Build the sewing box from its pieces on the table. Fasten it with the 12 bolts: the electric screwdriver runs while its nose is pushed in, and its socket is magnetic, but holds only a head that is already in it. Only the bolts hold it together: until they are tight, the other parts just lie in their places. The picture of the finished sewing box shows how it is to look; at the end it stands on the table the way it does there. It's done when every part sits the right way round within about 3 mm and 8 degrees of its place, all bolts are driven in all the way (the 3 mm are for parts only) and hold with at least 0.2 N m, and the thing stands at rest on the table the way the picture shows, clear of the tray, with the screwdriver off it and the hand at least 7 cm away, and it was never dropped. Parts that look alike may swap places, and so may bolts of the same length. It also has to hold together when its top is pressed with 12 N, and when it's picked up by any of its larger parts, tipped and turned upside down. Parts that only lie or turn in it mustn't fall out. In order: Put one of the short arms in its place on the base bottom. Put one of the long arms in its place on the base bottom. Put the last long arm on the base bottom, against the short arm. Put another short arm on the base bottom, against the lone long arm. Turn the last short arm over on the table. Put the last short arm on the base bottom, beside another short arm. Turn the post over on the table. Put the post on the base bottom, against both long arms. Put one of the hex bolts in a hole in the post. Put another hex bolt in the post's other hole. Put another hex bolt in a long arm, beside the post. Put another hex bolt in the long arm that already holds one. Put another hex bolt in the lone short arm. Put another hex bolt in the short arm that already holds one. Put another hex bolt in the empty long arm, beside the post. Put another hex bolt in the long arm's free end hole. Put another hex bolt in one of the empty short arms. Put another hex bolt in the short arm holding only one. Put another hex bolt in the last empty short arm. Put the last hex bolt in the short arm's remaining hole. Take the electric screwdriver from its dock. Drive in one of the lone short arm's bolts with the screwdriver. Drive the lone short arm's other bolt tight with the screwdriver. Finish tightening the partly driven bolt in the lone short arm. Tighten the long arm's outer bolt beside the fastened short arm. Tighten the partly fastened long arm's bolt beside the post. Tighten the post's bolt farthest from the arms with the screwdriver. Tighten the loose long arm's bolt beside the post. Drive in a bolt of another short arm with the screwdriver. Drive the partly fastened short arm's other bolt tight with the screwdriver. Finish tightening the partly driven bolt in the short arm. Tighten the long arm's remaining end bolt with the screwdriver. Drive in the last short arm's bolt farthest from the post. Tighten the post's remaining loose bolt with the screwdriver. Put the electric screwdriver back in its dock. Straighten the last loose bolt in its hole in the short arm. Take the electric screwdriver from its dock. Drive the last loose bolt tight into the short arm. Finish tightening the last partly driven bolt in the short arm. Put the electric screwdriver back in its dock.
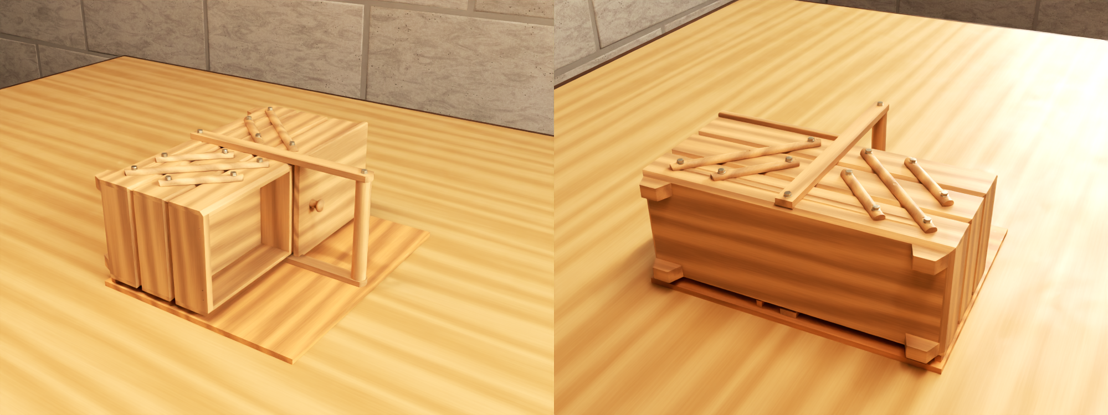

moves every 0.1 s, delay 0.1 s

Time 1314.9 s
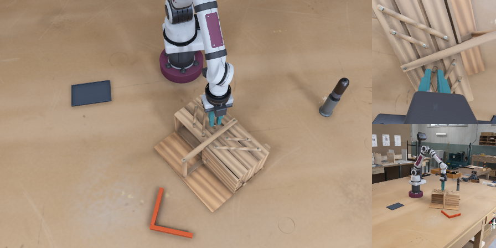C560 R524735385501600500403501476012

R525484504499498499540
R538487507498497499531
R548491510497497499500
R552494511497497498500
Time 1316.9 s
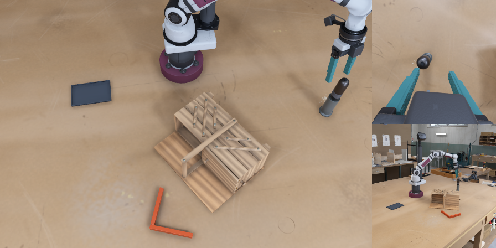C560 R624721419508598482411499454060

R512517501
R505511499
hold
hold
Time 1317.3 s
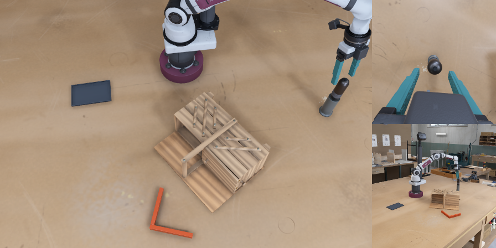C560 R627726420509598482412499453060

hold
hold
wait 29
R500502499
R501510498
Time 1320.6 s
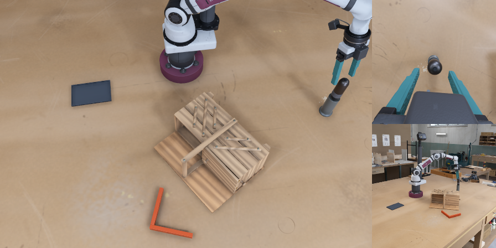C560 R627726420509598482412500453060

R502518496
R502523495
R502525495
R503525495
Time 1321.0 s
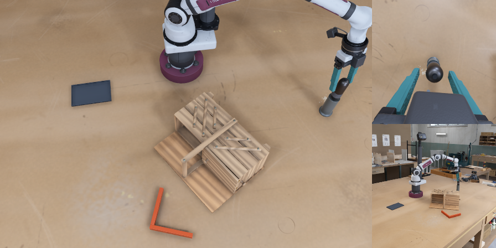C560 R628736418509598482411499453060

R503525496
R502520497
R501513497500499499500
R501506498
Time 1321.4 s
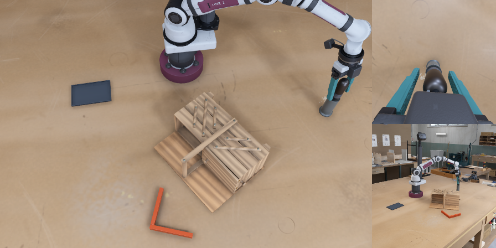C560 R629744416509598482412500453060

hold
R500500500
R500500500500500500460
R500500500500500500460
R500500500500500500460
R500499500500500500460
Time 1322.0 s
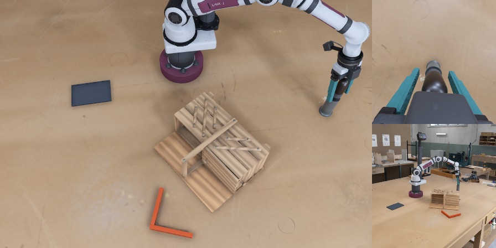C560 R629745416510598482412500453049

R500500500500500500460
R500500500500500500490
R500500500500500500490
R500500500500501500490
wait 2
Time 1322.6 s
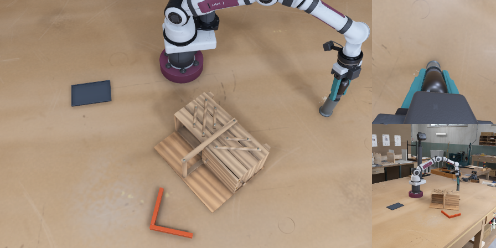C560 R629745416510598482412500453033

hold
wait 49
R500491500
R500480500
R500469500
